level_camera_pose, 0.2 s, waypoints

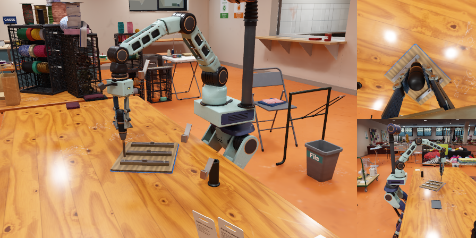R -242 420 1245, -1 100 0, -82 -1 58, 35. Base. Camera 620, -1 31 95, 100 2 0
R440605561499600500418499558035 B500500500

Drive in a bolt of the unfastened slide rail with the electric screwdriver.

R440606561499600500418499558025
